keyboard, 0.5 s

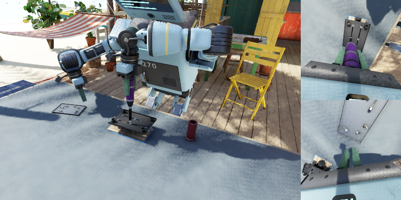R -334 499 927, 24 97 -9, -45 19 88, 11. L -70 347 730, -1 100 0, 48 0 88, 33. Base. Camera 566, 2 47 88, 100 -4 0

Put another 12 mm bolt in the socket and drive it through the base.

R> a24 f4 w10 k2 q40 j10 x1 L> x33
